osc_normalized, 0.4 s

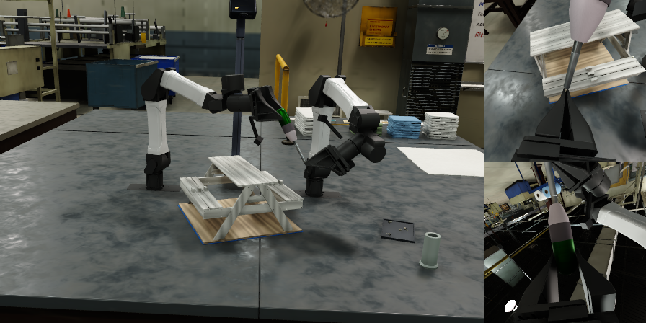R 285 156 327, 56 82 12, -83 55 9, 35. L 320 242 194, 22 -78 -58, -96 -5 -29, 2. Camera 1751 82 589, -96 -3 -27, -4 100 3

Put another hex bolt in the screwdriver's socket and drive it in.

[-0.001, 0.005, -0.007, -0.041, -0.081, 0.146, 0.32, -0.002, -0.003, 0.002, -0.006, 0.004, -0.003, 1.00]
